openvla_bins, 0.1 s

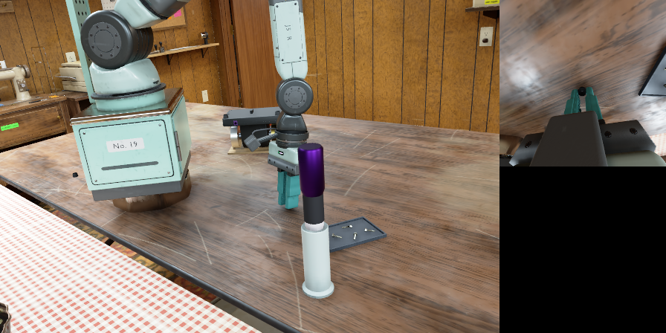R 82 72 898, -2 96 28, 53 25 -81, 15. Camera 408, -10 -93 -35

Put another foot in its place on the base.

129 127 129 117 123 144 25
